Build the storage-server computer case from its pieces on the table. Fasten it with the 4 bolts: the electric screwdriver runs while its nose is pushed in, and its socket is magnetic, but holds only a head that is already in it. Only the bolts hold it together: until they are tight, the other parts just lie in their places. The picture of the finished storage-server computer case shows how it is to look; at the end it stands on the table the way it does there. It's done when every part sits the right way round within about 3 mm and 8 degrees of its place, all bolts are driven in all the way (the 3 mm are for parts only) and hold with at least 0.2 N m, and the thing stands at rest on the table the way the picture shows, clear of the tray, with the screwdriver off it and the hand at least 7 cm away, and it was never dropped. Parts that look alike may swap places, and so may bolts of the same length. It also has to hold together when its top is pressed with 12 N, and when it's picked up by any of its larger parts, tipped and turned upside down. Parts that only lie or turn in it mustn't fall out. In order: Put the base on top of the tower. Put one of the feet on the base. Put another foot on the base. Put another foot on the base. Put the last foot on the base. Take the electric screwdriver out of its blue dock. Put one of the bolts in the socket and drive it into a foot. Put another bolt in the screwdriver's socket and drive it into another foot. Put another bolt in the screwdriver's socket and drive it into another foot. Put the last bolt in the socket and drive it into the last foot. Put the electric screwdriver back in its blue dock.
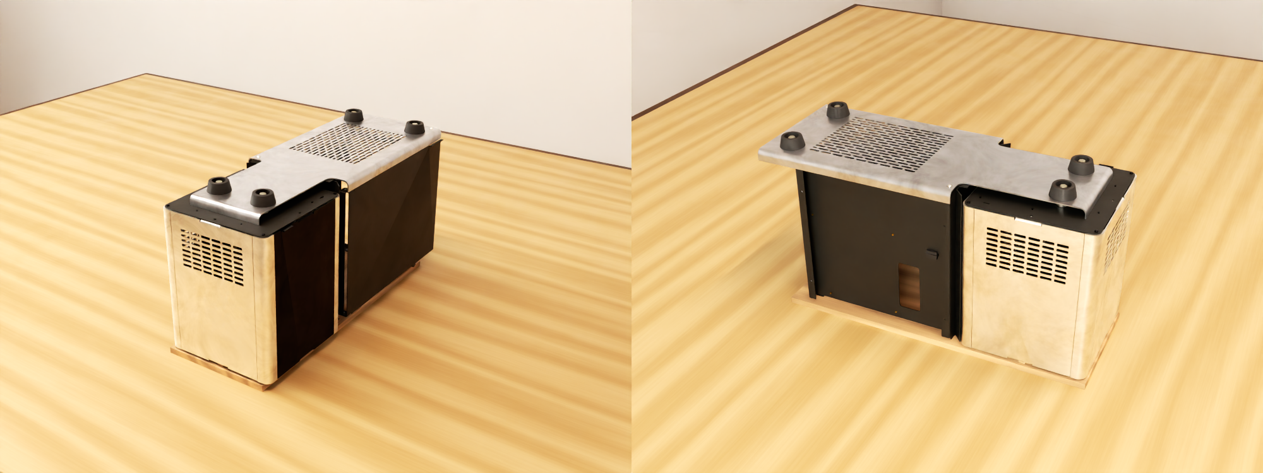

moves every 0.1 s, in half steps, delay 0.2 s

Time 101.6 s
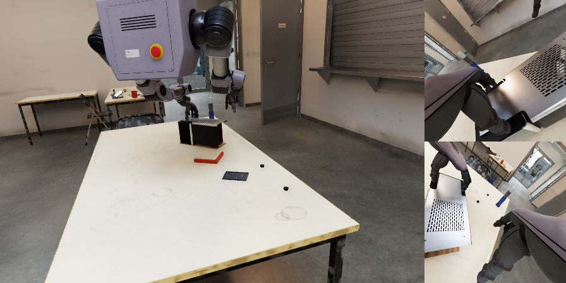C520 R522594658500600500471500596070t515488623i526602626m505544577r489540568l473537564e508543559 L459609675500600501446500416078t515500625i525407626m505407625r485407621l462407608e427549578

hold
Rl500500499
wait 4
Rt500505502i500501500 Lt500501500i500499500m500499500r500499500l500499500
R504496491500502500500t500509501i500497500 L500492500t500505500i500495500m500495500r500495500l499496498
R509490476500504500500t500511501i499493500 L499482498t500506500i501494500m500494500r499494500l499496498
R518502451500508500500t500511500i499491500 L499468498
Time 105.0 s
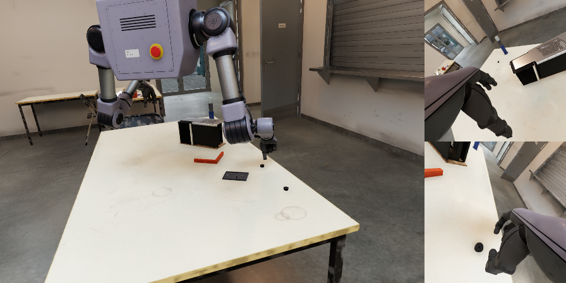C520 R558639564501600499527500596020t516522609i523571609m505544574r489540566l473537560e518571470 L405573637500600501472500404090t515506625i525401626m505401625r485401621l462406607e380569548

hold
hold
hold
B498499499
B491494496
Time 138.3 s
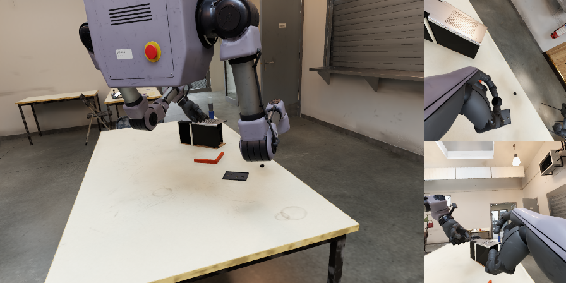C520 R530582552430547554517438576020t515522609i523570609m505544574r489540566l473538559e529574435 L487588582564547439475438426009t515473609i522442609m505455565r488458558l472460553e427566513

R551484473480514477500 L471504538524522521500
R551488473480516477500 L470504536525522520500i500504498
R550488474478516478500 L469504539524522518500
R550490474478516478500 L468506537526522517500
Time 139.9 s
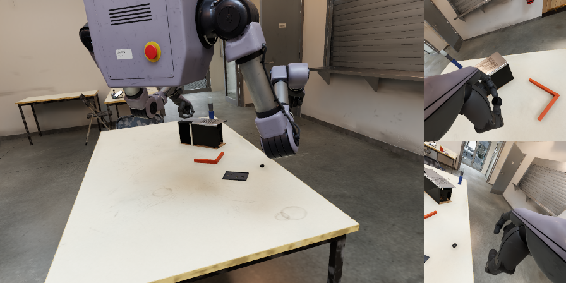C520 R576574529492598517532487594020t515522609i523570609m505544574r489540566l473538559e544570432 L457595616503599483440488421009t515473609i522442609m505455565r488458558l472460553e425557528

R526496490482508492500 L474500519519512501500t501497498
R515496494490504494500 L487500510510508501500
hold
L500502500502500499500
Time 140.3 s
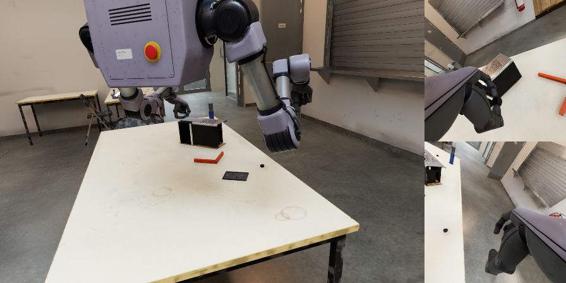C520 R584572525500600502539498592020t515522609i523570609m505544574r489540566l473538559e547569439 L451595622500600500431500428009t515472609i522442609m505455565r488458558l472460553e418558528

hold
L500500500t501498499
hold
hold
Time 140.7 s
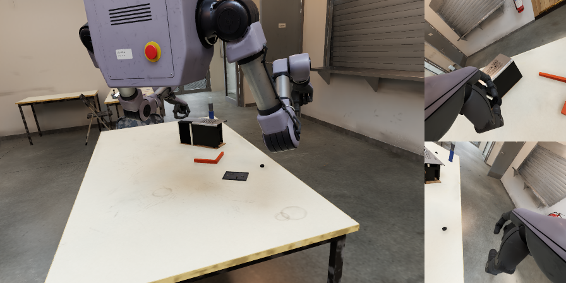C520 R584572525500600501539499592020t515522609i523570609m505544574r489540566l473538559e547569440 L451596622500600501430501429008t516472608i522442609m505455565r488458558l472460553e418559527

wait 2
B501501500
B507507498
B516516495
B526526491
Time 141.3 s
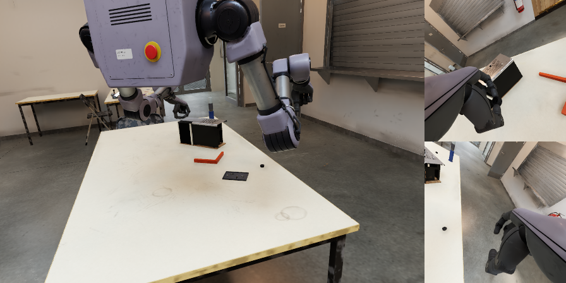C520 R584572525501600501539499592020t515522609i523570609m505544574r489540566l473538559e547569440 L451595622500600501430501429008t516472608i522442609m505455565r488458558l472460553e418559528

B533534489
B539541487
B542544487
R501500502 B544545486
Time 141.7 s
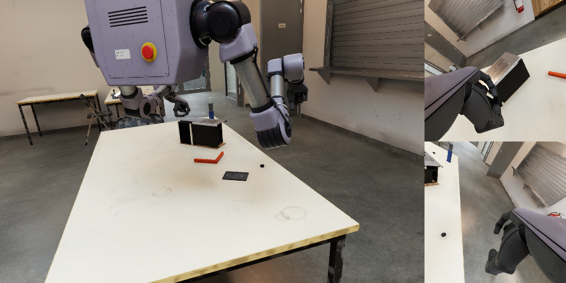C520 R581572532501600501541499591020t515522609i523570609m505544574r489540566l473538559e541569451 L450596632500600501429501430008t516472608i522442609m505455565r488458558l472460553e414559541

B544544486
B541541487
B536537488
B530531490
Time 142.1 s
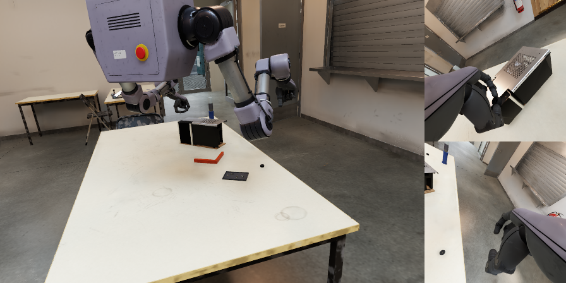C520 R574572555501600501545499589020t515522609i523570609m505544574r489540566l473538559e532569472 L447595660500600501426501433008t516472608i522442609m505455565r488458558l472460553e408559568

B522522493
B512512496
hold
Lt500498499
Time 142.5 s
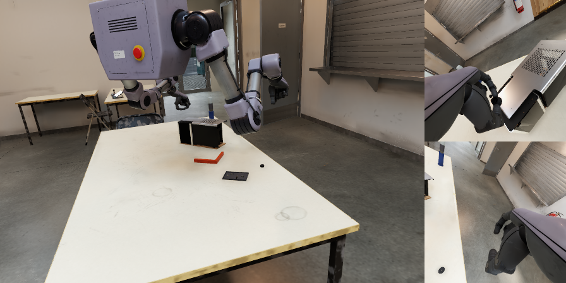C520 R571572568501600501547499588020t515522609i523570609m505544574r489540566l473538559e526569488 L447595677500600501424501435008t516472608i522442609m505455565r488458558l472460553e405559587

hold
hold
hold
hold
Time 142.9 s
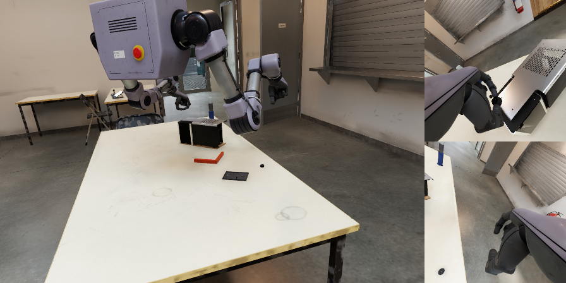C520 R570572569501600501548499588020t515522609i523570609m505544574r489540566l473538559e525569488 L447596678500600501424501436008t516472608i522442609m505455565r488458558l472460553e405559588

hold
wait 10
L499508498
L500526496
L500542493
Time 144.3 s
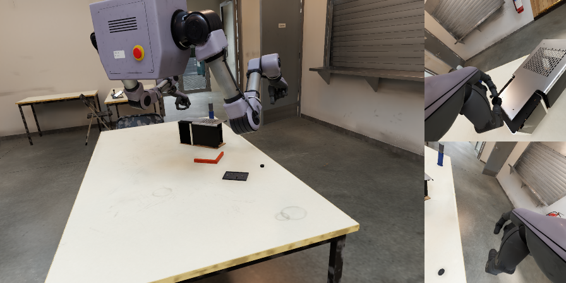C520 R570572569501600501548499588020t515522609i523570609m505544574r489540566l473538559e525569489 L447595679500600501424501436008t516472608i522442609m505455565r488458558l472460553e405559588

L501546495
L501538497
L500520500
L500506500
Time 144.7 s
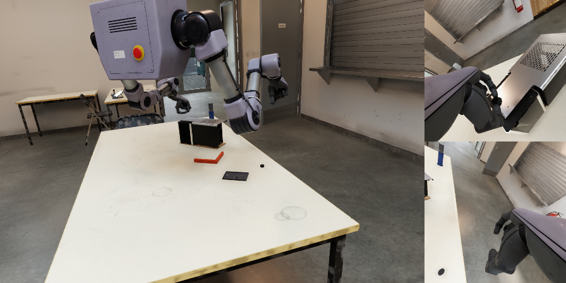C520 R570572569501600501548499588020t515522609i523570609m505544574r489540566l473538559e525569489 L447603678500600500424501436008t516472608i522442609m505455565r488458558l472460553e405560586

hold
hold
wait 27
L501510497
L501520495
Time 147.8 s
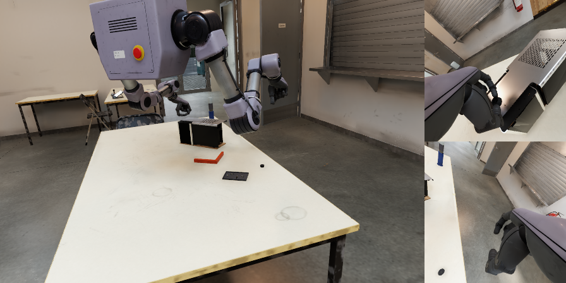C520 R570572569501600501548499588020t515522609i523570609m505544574r489540566l473538559e525569489 L447605677500600501424501436008t516472608i522442609m505455565r488458558l472460553e405560586

L500526493
L501526497
L500518500
hold
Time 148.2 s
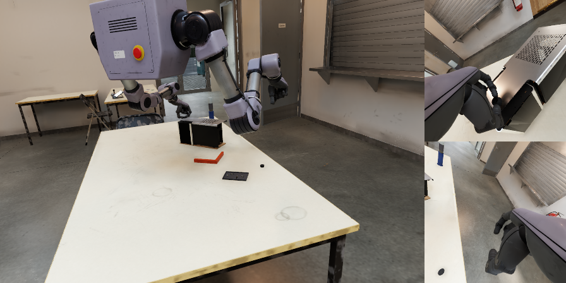C520 R570572569501600501548499588020t515522609i523570609m505544574r489540566l473538559e525569489 L447609676500600501424501436008t516472608i522442609m505455565r488458558l472460553e405560585

hold
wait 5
L502500499t500498500m500501501r500500501l500501500
L502502499l500501501
Li500503499m500500501r500501501
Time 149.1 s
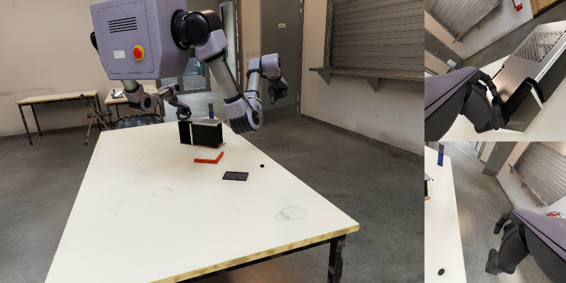C520 R570572569501600501548499588020t515522609i523570609m505544574r489540566l473538559e525569489 L447611677500600501424501436008t516472608i522442609m505455565r488458558l472460553e405561585

L503502501t501498499m500500501r500501501
L501502502m500500502l500500501
L500504500r500500501
hold
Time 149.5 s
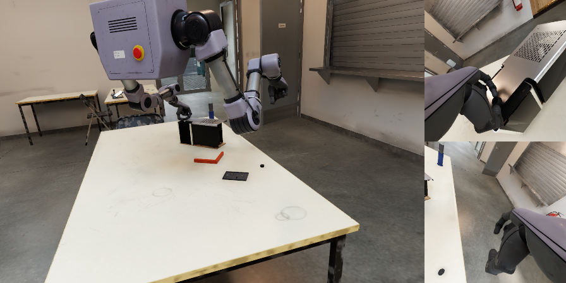C520 R570572569501600501548499588020t515522609i523570609m505544574r489540566l473538559e525569489 L448611676500600501424501436008t515473609i522442609m505456567r488459560l473461554e406561585

L499504498
L500500500
hold
Lr500500501
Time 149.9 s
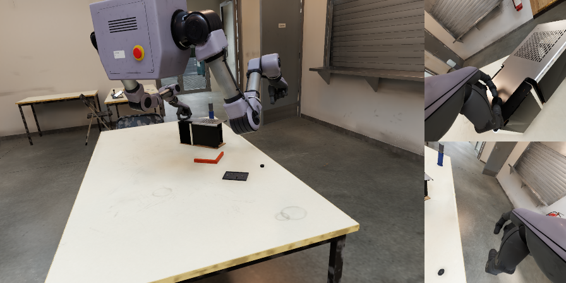C520 R570572569501600501548499588020t515522609i523570609m505544574r489540566l473538559e525569489 L447612677500600501424501436008t516472609i522442609m505456568r488459560l473461555e406561585

hold
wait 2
Lt500499499i500501499
L499500498t500500499i500501500
Lt500501500i500499500
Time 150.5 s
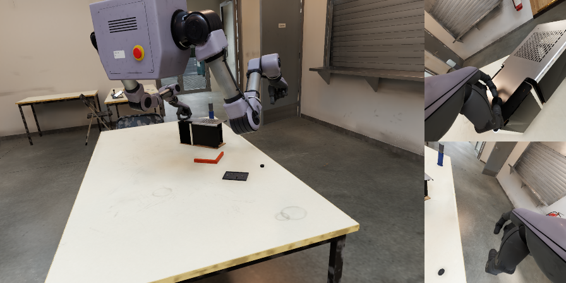C520 R570572569501600501548499588020t515522609i523570609m505544574r489540566l473538559e525569489 L447612677500600501424501436008t516472609i522442609m505456568r488459561l473461555e406560585

hold
Lt500502501i500499500
Lt500502500i500498500
Lt500505500i500495500
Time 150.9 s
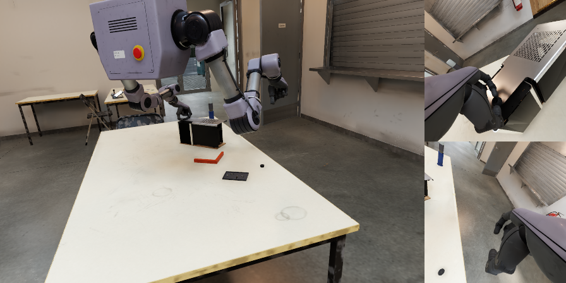C520 R570572569501600501548499588020t515522609i523570609m505544574r489540566l473538559e525569489 L447612676500600501424501436010t516474609i522441610m505456568r488459561l473461555e406561585

Li501491500m500500503r500501502l500501502
Lt500502500m500500504r500501503l500501503
Lt500499500m500500504r500501503l500501504
Lt500497500m500500503r500500503
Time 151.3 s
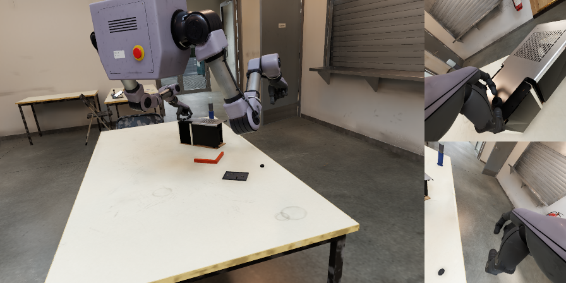C520 R570572569501600501548499588020t515522609i523570609m505544574r489540566l473538559e525569489 L447612676500600501424501436018t515478609i523434610m505456570r489459563l473462556e406561585

hold
Lr500500501
hold
hold
hold
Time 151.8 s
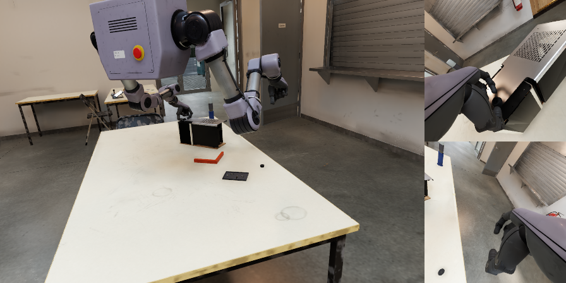C520 R570572569501600501548499588020t515522609i523570609m505544574r489540566l473538559e525569489 L447612676500600501424501436017t516476609i523432610m505456574r489460566l473462559e406561585

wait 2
L501498502t500502500i500498500
L500480504
L496462509
L485458518
L478468522
L482482517
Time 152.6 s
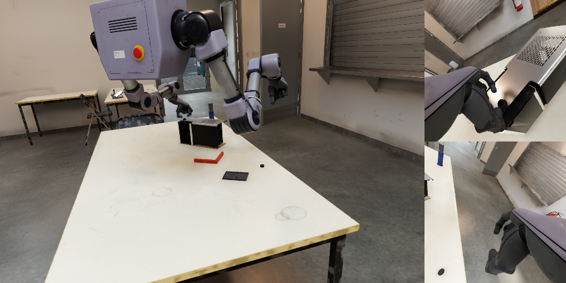C520 R570572569501600501548499588020t515522609i523570609m505544574r489540566l473538559e525569489 L447607678500600501424501436019t515477609i523430610m505456574r489460566l473462559e405560586

hold
hold
hold
hold
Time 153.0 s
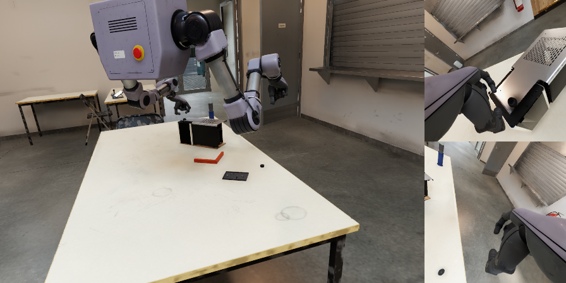C520 R570572569501600501548499588020t515522609i523570609m505544574r489540566l473538559e525569489 L444603681500600501424501436020t515478609i523430610m505456574r489460566l473462559e403558589

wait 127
R499496498 L499496498
R493488492 L498486497500498500500
R487498485 L492474491500494500500
R479540475 L484464477500488500500
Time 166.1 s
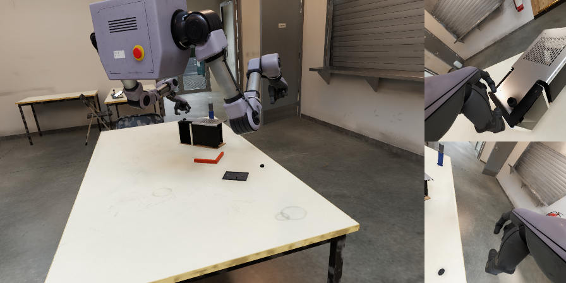C520 R570572569501600501548499588020t515522609i523570609m505544574r489540566l473538559e525569489 L444603680500600501424501436020t515478609i523430610m505456574r489460566l473462559e403558589

R475580473 L476460463498486501500
R480598477 L473458453498486501500
R487602485 L473456453500486500500
R489602488 L474458450500486500500
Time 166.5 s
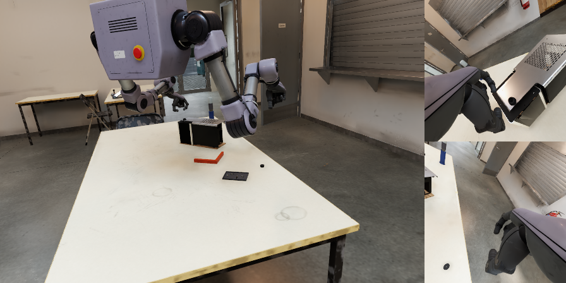C520 R567577566501600501548499588020t515522609i523570609m505544574r489540566l473538559e520570481 L442597677500600501428501431020t515478609i523430610m505456574r489460566l473462559e400562584

R486604487 L473460449498486501500
R487602489 L472464451498486501500
R492602493 L474462455497486499500
R494600494 L474460455497486499500
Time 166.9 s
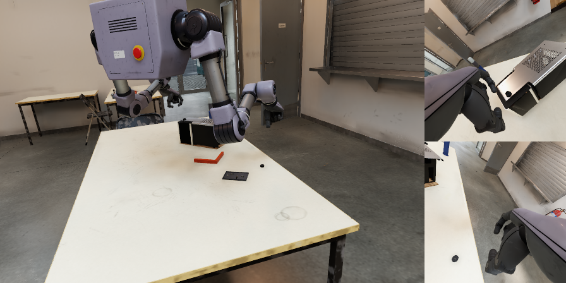C520 R563601562500600501548499588020t515522609i523570609m505544574r489540566l473538559e509572474 L435587665500600501436501423020t515478609i523430610m505456574r489460566l473462559e393566576

R495602496 L473458453500484500500
R499600498 L473462453500486500500
R500592500 L477466456498488501500
R500572500 L483474466498490501500
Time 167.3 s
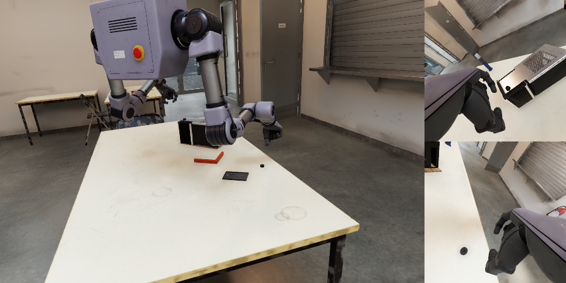C520 R562623561500600501548499588020t515522609i523570609m505544574r489540566l473538559e503573474 L429578656500600501445501416020t515478609i523430610m505456574r489460566l473462559e386568570

R501544497 L491482480
R501520497 L497494490497498499500
L499498498
hold
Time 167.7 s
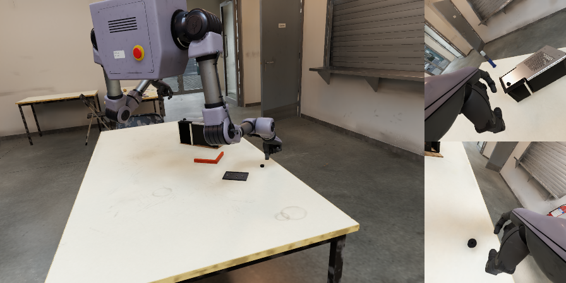C520 R562638560500600501548499588020t515522609i523570609m505544574r489540566l473538559e502574476 L425573648500600501451501413020t515478609i523430610m505456574r489460566l473462559e382569567

hold
hold
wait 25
R497504502
R480518509
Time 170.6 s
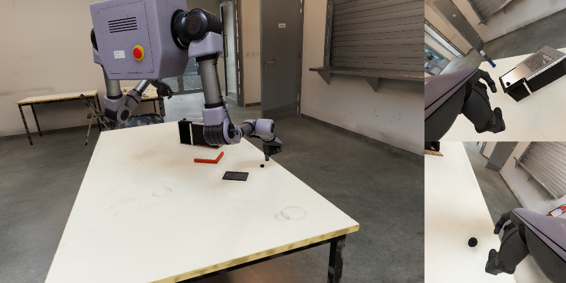C520 R562639560501600501548499588020t515522609i523570609m505544574r489540566l473538559e501574476 L425572648500600500452500412020t515478609i523430610m505456574r489460566l473462559e381568567

R465536515
R464550514
R474554508
R488534503
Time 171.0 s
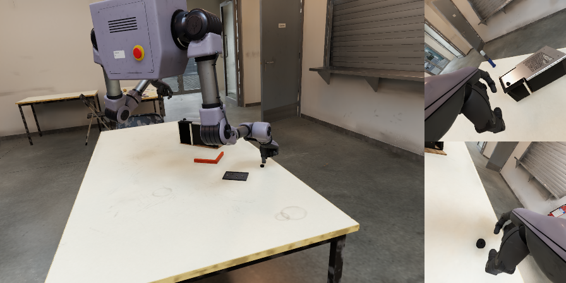C520 R557644562500600501548499588020t515522609i523570609m505544574r489540566l473538559e498574479 L425572648500600500452500412020t515478609i523430610m505456574r489460566l473462559e381568567

hold
hold
hold
hold
hold
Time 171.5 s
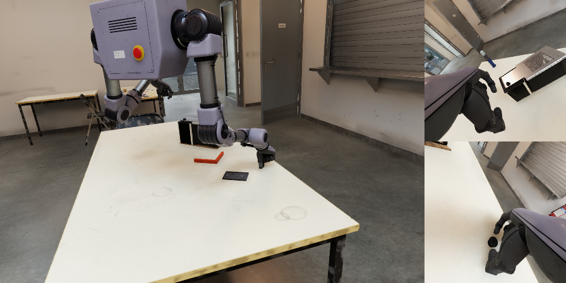C520 R555650563501600501548499588020t515522609i523570609m505544574r489540566l473538559e496574482 L425572648500600500452500412020t515478609i523430610m505456574r489460566l473462559e381568567

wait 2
R500502500
R500504500
R498506501
R498506501
R500508500
R500508500
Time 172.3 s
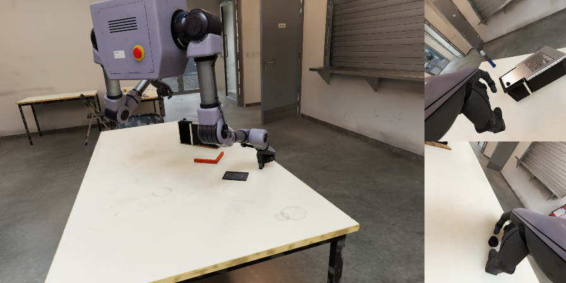C520 R555651563501600501548499588020t515522609i523570609m505544574r489540566l473538559e496574482 L425572648500600500452500412020t515478609i523430610m505456574r489460566l473462559e381568567

R500500500
hold
hold
hold
hold
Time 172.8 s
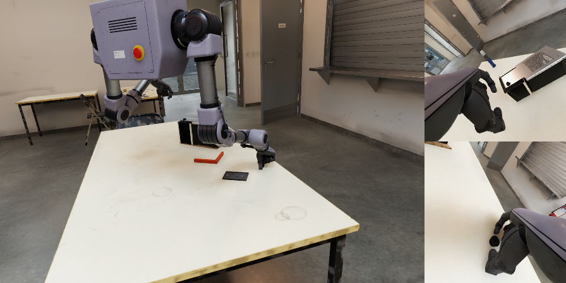C520 R554652563501600501548499588020t516522608i523570609m505544574r489540566l473538559e496574483 L425572648500600500452500412020t515478609i523430610m505456574r489460566l473462559e381568567

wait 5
Rt500503500i500497500
Rt500506500i499494500
Rt500510500i499491500
Rt500510500i499490500
Ri500495500
Rt500495499i500499499
Rt501498498i500496497m500500498r500500498l500500499
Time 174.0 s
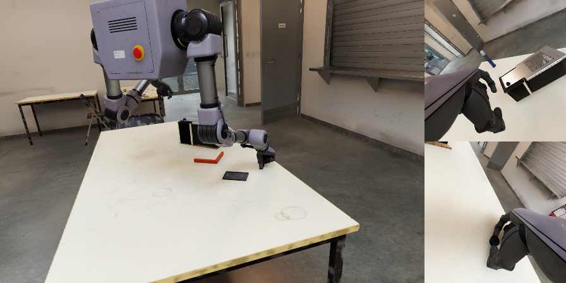C520 R554652563501600501548499588008t515530609i522562610m505544574r489540566l473538559e496574483 L425572648500600500452500412020t515478609i523430610m505456574r489460566l473462559e381568567

Rt501502497i499493495m500500497r500500497l500500497
Rt501505498i500494497m500500497r500500497
Rt501508498i500493498m500500497r500500497
Rt501508498m500500497r500500497l500500498
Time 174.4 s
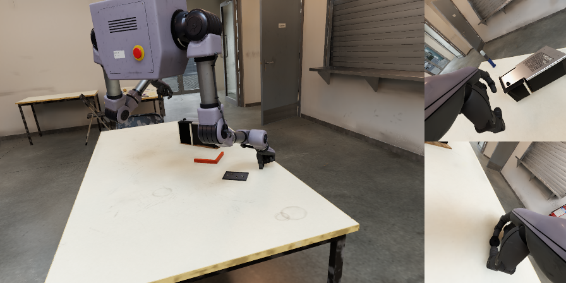C520 R554652563501600501548499588010t515527608i522560609m505544573r489540565l473538559e496574483 L425572648500600500452500412020t515478609i523430610m505456574r489460566l473462559e381568567

Ri499493498m500500497r500500497l500500498
Rt501509497i499492497m500500497r500500497l500500498
Rm500500497r500501497l500501498
Rm500500497l500501498
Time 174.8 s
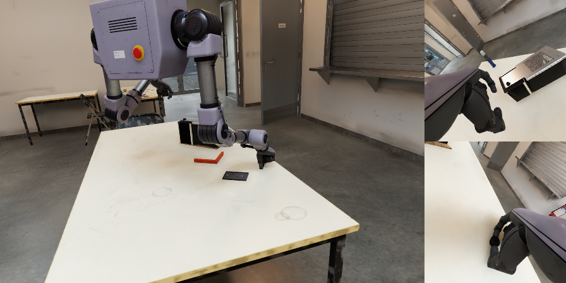C520 R554652563501600501548499588007t515529608i522559609m505544569r489540560l473538555e496574483 L425572648500600500452500412020t515478609i523430610m505456574r489460566l473462559e381568567

Rm500500497r500501498l500501498
Rr500501498l500501498
Rm500501498
Rr500502499l500501499
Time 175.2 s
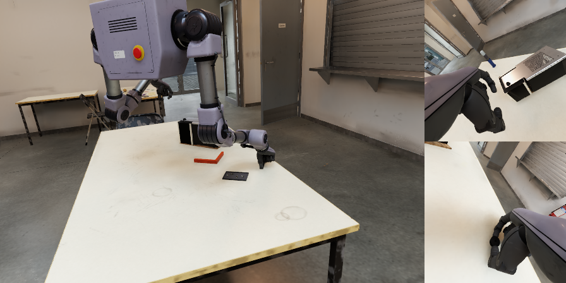C520 R555652563501600501548499588007t514529608i522559610m505544565r488541557l473539553e496574483 L425572648500600500452500412020t515478609i523430610m505456574r489460566l473462559e381568567

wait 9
Rt503508498
hold
hold
Ri499491495
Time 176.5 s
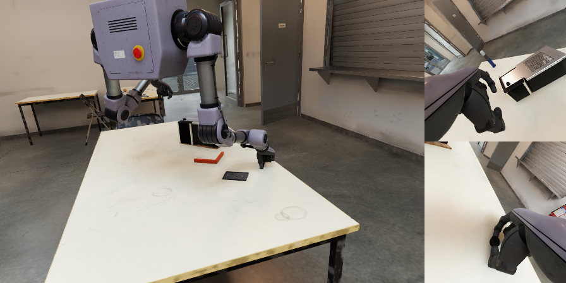C520 R554652563501600501548499588008t515529608i522559610m505545563r488543556l472540551e496574483 L425572648500600500452500412020t515478609i523430610m505456574r489460566l473462559e381568567

hold
hold
hold
hold
